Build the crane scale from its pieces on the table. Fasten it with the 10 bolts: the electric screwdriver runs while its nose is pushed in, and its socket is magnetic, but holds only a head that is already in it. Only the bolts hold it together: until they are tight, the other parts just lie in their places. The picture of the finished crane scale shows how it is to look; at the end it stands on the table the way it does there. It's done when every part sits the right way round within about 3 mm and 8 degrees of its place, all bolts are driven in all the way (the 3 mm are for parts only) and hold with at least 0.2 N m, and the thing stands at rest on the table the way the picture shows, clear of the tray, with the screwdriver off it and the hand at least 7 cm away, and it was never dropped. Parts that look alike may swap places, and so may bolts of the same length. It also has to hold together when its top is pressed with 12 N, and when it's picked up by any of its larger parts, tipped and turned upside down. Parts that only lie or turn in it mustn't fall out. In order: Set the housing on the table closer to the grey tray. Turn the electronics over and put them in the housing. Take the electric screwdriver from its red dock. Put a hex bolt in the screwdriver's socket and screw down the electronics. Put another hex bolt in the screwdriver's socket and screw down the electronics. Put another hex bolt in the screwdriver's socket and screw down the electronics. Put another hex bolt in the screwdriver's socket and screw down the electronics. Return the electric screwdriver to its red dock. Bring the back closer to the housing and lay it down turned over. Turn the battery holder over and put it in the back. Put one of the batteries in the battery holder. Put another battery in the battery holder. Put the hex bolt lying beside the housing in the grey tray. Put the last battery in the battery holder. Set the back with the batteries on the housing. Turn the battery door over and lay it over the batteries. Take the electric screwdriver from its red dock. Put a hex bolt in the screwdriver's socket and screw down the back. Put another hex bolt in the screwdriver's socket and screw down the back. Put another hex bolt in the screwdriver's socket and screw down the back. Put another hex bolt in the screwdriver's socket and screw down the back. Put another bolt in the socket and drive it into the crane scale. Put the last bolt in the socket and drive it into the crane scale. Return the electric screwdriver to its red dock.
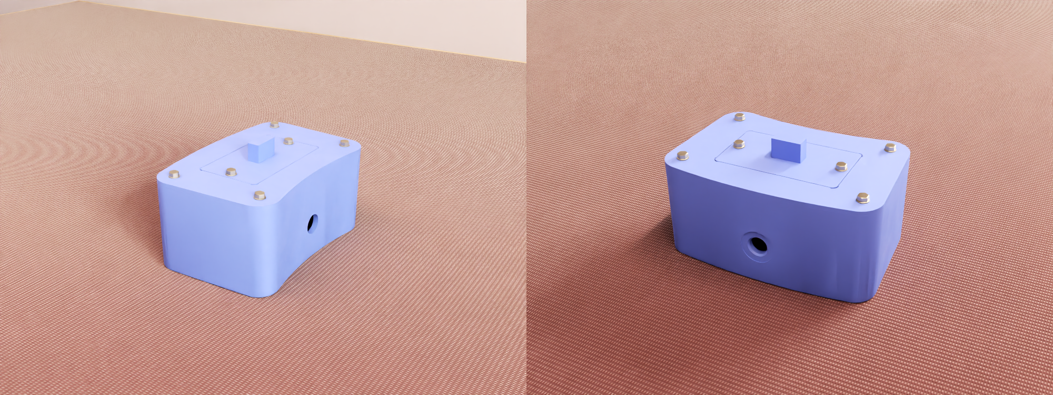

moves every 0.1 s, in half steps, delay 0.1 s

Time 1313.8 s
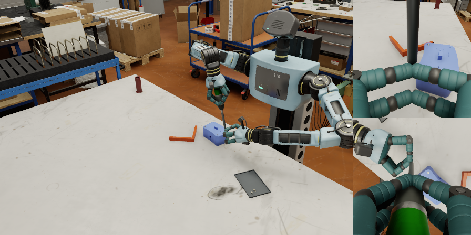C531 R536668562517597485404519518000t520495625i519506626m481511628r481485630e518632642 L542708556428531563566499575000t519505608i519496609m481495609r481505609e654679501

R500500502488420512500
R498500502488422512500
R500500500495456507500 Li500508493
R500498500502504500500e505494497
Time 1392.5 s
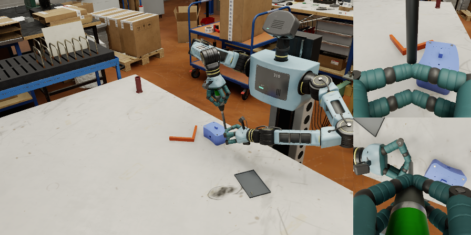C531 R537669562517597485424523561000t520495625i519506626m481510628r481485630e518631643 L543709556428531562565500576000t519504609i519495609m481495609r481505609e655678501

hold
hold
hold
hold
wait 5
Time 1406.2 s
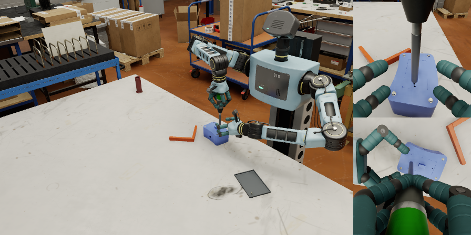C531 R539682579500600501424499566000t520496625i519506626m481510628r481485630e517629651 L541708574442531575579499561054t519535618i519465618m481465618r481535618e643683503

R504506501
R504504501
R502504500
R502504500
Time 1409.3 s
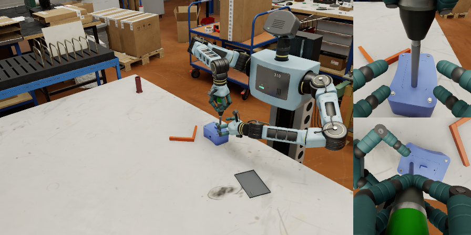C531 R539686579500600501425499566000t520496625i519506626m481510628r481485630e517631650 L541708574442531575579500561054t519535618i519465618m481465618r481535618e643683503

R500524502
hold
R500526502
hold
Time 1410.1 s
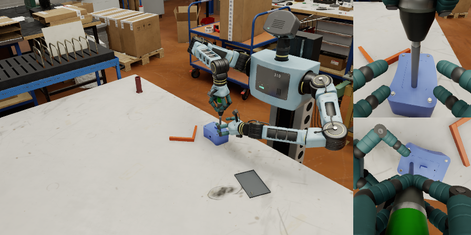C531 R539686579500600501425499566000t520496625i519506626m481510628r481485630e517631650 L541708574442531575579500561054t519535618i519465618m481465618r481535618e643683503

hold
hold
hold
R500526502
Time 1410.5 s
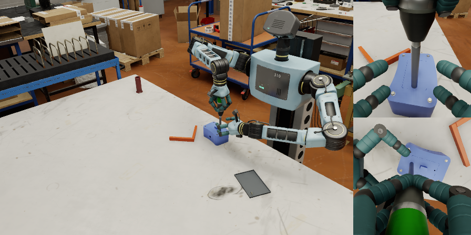C531 R539686579500600501425499566000t520496625i519506626m481510628r481485630e517631650 L541708574442531575579500561054t519535618i519465618m481465618r481535618e643683503

hold
hold
hold
hold
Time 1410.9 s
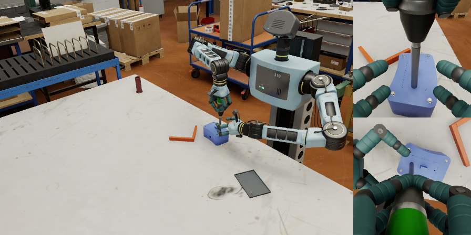C531 R539686579500600501425499566000t520496625i519506626m481510628r481485630e516631650 L541708574442531575579500561054t519535618i519465618m481465618r481535618e643683503

hold
hold
hold
R500526502
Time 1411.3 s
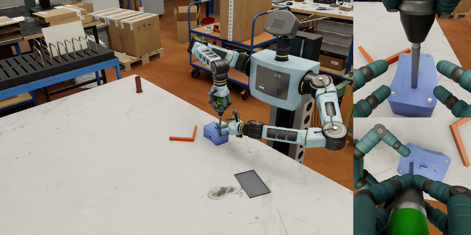C531 R539687579500600501425499566000t520496625i519506626m481510628r481485630e516631650 L541708574442531575579500561054t519535618i519465618m481465618r481535618e643683503

hold
hold
hold
hold
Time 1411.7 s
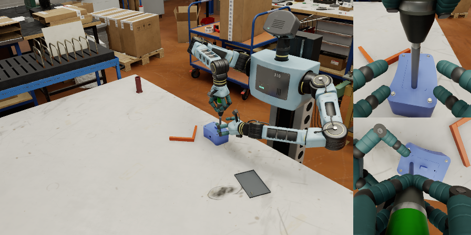C531 R539687579500600501424499565000t520496625i519506626m481510628r481485629e516631650 L541708574442531575579500561054t519535618i519465618m481465618r481535618e643683503

hold
hold
hold
hold
hold
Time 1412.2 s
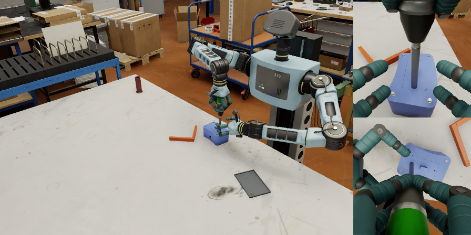C531 R539687579500600501424499566000t520496625i519506626m481510628r481485629e516631650 L541708574442531575579500561054t519535618i519465618m481465618r481535618e643683503

hold
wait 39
R500520500 L503500494496500497500
R500510502 L516500481489500492500
R500500502 L532500461479498482500
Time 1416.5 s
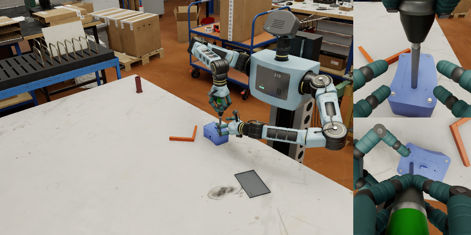C531 R539687579500600501425499566000t520496625i519506626m481510628r481485629e516631650 L541708574442531575579500561054t519535618i519465618m481465618r481535618e643683503

R500496500 L553496439463492468500
R500492500 L567494425450484452500t500490492i500509492m500510492r500491492
L573490418437470437500t500489491i500511491m500511491r500489491
R499496504498502500500 L565492415437454427500t500490492i500510492m500511492r500490492
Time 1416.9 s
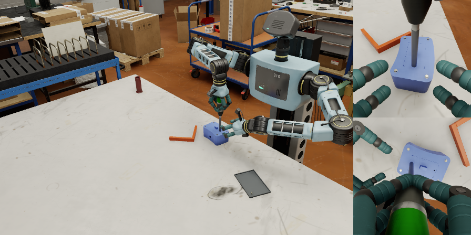C531 R539686578500600501424499566000t520496625i519506626m481510628r481485630e517631650 L548708566446551567577499564050t519533616i519467617m481466617r481533617e648670500

R496496509493502497500 L551498416451436425500t500491497i500509496m500509496r500491496
R488496518485502491500 L534502417477420430500t500488500i500510499m500510499r500490499
R479496533474500485500 L519506424504406440500t500488501i500512500m500512500r500488500e487456506
R471500543465500479500 L507508430520396447500t500499499i500503499m500503499r500497499
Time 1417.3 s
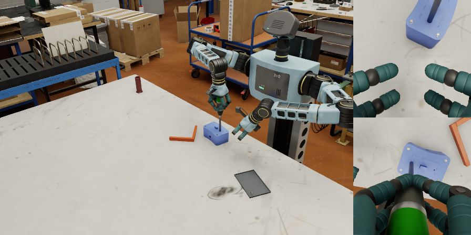C531 R539685579501600500425501566000t520496625i519506626m481510628r481485630e516632653 L556708554457582538558493581027t519521609i519478609m481478609r481523609e649653499

R470504551460500476500 L504510436530390451500t500497498i500507497m500507497r500493497
R470510551460500474500 L504512438533388455500t500494496i500510494m500510494r500490494
R470516549460500474500 L502514437532384459500t500492496i500511494m500511494r500489494
R473518544464500477500 L502514435530384463500e495490503
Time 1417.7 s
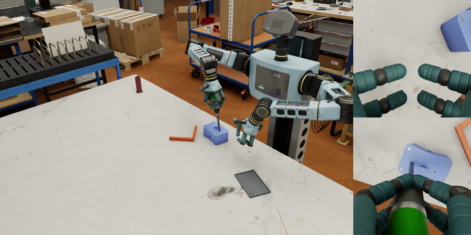C531 R534686586514597479427525563000t520496625i519506626m481510628r481485630e514640672 L558710540466591525493471595008t519512608i519488607m481488607r481512607e648650500

R479512535471500480500 L503516433529382465500t500502503i500497504m500497504r500503504
R484500528480500486500 L503514433527382467500m500495505
R488482518 L502512435526382468500
R490466510504500501500e502484498 L502512435524380470500e487488502
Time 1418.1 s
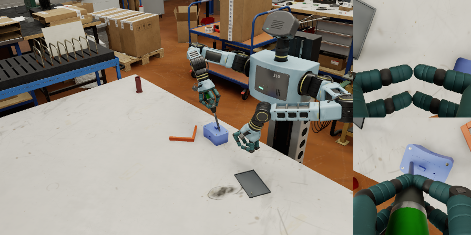C531 R530688592525589462431544557000t520496625i519506626m481510628r481485630e516649687 L558712530471593520432465564002t519510608i519491607m481491607r481509607e648649500

R489446496524500515500 L502512435524380472500
R487430481542500526500 L504514436521378474500
R491420472552500535500 L505516434521378476500
R494418470556500535500 L503514433519378477500
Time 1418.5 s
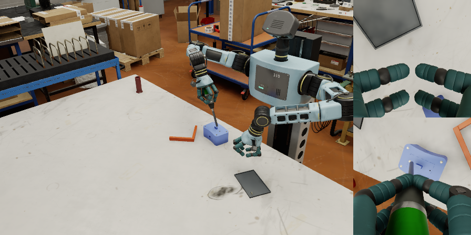C531 R528681592521593469429536560000t520496625i519506626m481510628r481485630e516644683 L558714519475596515403474502005t519511609i519489609m481489609r481511609e647648500

R497428473549502532500 L502514435516378479500e479490504
R500444480538502526500m500469478 L500512439514376480500
R500466488523500517500 L500512439512376482500
L497512440511376484500
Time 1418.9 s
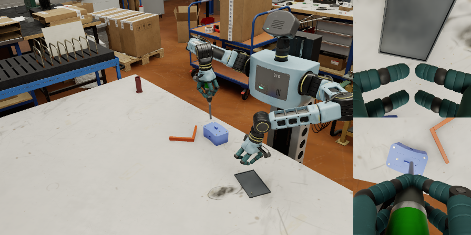C531 R526670588505600496425506566000t520496625i519506626m481509628r481485630e516632664 L558717508479597509422489438005t519511609i519489609m481489609r481511609e645647500

R500494500503500505500 L499514441511376486500
L501512441508376489500e472492507
L502510439506374491500
L504508438503374493500
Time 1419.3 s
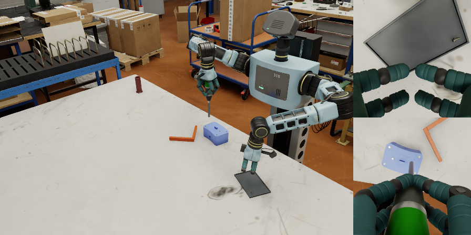C531 R526669587501600501425500566000t520496625i519506626m481509628r481485630e517630660 L558719499483598503471498404005t519511609i519489609m481489609r481511609e641646501

L504508438503374493500
L504508438501374494500
L502510439500374498500
L499512441498376500500
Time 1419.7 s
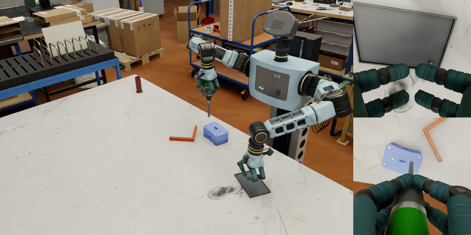C531 R526669587500600501425500566000t520496625i519506626m481509628r481485630e517630660 L559721487489599495548501412005t519511609i519489609m481489609r481511609e637645502

L499514443496378501500e459502510
L500518449496390501500
L501524462496418501500
L503534476498448502500
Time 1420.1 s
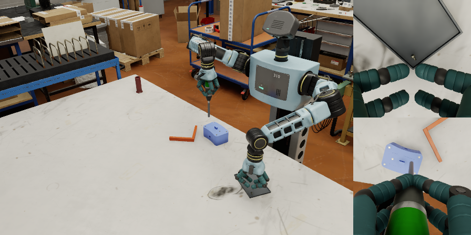C531 R526669587500600501425500566000t520496625i519506626m481509628r481485630e517629660 L559723478495599489592500461005t519511609i519489609m481489609r481511609e631646504

L504542489498474502500
L505540495
hold
L502512500
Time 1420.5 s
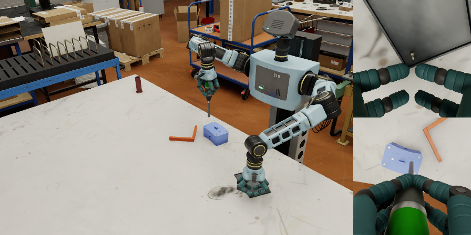C531 R526669587500600501425500566000t520496625i519506626m481509628r481485630e517629661 L559730475498599487599500484005t519511609i519489609m481489609r481511609e628649504

hold
hold
hold
hold
hold
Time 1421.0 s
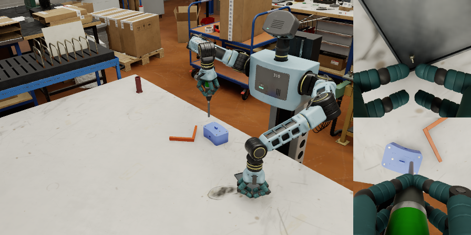C531 R526669587500600501425500566000t520496625i519506626m481509628r481485630e517629661 L559731474498599487599500484005t519511609i519489609m481489609r481511609e628649504

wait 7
L502502502
L501506504
L501508504
L501510504
L499510504
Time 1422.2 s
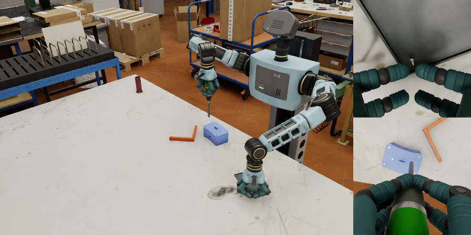C531 R526669587500600501425500566000t520496625i519506626m481509628r481485630e517629661 L559732475498599487599500484005t519511609i519489609m481489609r481511609e628650504

L500510502
L502510502
L502510500
L502508502
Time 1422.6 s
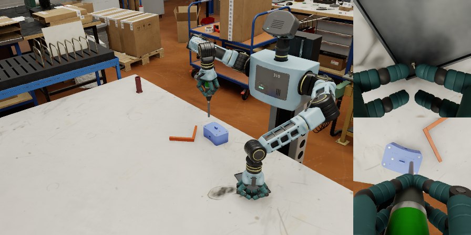C531 R526669588500600501425500566000t520496625i519506626m481509628r481485630e517629661 L559734475498599487599500484005t519511609i519489609m481489609r481511609e627651504

hold
L502502502i500499501
hold
Li500498502
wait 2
Lt500501500
hold
Li500497503
hold
Lt500495500i500503502m500505500r500495500
L502502500i500504501
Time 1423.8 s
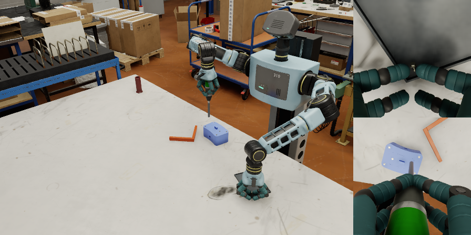C531 R526669588500600501425500566000t520496625i519506626m481509628r481485630e517629660 L559735475497599487599500484005t519511609i519490608m481489609r481511609e627651504

Lt500495500i500504501m500505500
L504496501t500501500i500499500m500500499r500500499
Lt500498499i500503498m500503498r500497498
hold
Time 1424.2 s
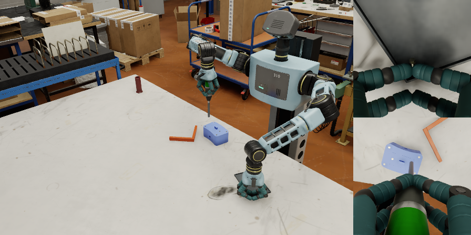C531 R526669588500600501425500566000t520496625i519506626m481509628r481485630e517629660 L559735475498599487599500484000t519507609i519493609m481493609r481507609e627651504

L502502502
hold
hold
L502494502
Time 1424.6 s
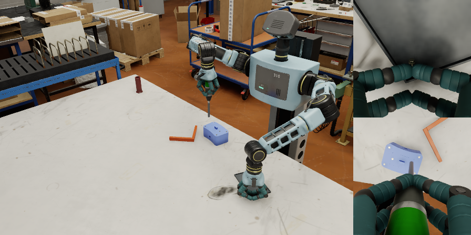C531 R526669588500600501425500566000t520496625i519506626m481509628r481485630e517629661 L559735475498599487599500484000t519506608i519494608m481493608r481506608e627651504

Lt500498499i500504498m500504498r500496498
L502500500t500496497i500507495m500507495r500493495
Lt500495496i500508494m500509494r500491494
Lt500495496i500508494
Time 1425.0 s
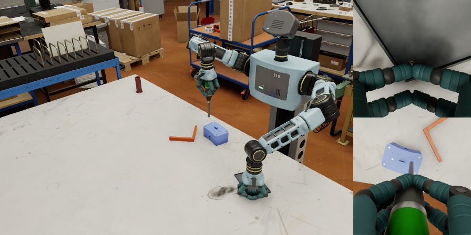C531 R526669587500600501425500566000t520496625i519506626m481509628r481485630e517629661 L559735475498599487599500484000t519506608i519495608m481494608r481506608e627651504

hold
hold
Lt500495497
hold
L502500502
